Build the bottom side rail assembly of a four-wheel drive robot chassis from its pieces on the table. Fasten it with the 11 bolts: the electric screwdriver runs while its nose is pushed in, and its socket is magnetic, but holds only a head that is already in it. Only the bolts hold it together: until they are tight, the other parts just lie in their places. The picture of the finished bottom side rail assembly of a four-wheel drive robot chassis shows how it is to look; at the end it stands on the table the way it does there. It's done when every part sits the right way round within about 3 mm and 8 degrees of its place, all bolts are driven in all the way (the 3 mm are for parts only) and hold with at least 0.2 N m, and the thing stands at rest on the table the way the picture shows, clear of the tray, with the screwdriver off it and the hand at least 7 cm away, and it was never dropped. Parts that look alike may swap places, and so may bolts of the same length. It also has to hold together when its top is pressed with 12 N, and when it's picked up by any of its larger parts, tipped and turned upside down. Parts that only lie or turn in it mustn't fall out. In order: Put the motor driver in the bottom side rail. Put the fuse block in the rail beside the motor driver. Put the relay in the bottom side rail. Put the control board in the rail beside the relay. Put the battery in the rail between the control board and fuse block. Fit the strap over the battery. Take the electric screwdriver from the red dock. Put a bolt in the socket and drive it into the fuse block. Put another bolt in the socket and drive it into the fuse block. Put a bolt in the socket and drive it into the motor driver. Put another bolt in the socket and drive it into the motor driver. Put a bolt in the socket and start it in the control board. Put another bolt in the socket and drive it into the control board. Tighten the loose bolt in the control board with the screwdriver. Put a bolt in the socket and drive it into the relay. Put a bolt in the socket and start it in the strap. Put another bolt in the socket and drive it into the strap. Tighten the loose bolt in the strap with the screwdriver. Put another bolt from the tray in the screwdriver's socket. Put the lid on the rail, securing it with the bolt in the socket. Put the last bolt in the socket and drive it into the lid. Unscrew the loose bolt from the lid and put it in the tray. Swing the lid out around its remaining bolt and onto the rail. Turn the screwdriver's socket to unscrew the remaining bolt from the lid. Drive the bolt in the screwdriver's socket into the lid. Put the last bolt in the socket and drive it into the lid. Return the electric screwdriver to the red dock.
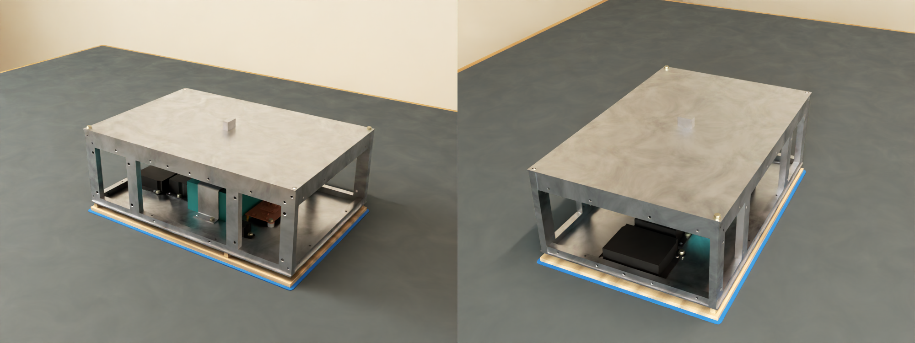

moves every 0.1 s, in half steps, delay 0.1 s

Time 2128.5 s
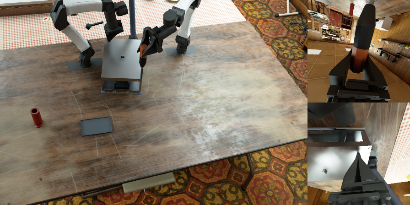C551 R462796593519598505476499597000 L508753524423522440562502421036

hold
hold
hold
hold
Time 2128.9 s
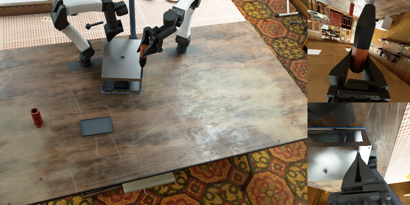C551 R462796593519598505476499597000 L508753524423522440562502421036

hold
hold
hold
hold
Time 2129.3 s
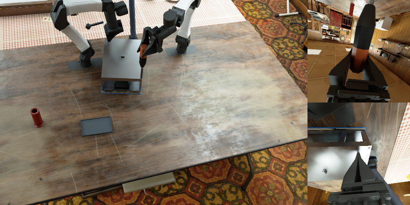C551 R462796593519598505476499597000 L508753524423522440562502421036

hold
hold
hold
hold
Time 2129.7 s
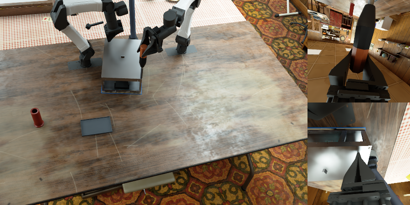C551 R462796593519598505476499597000 L508753524423522440562502421036

hold
hold
hold
hold
